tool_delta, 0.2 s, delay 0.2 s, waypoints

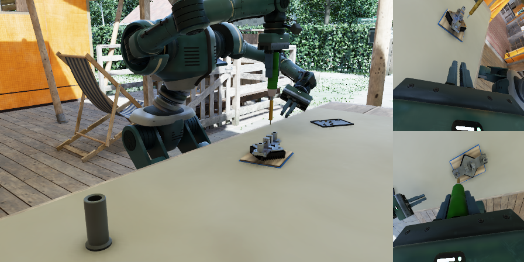R 237 124 1131, 0 100 0, -67 0 -74, 31. L 331 293 1313, -56 49 -66, -82 -42 39, 7. Base. Camera 379, 0 26 96, 100 1 0

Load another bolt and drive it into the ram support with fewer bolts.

R539537519500500500469 L468458415524474448501 B500500500
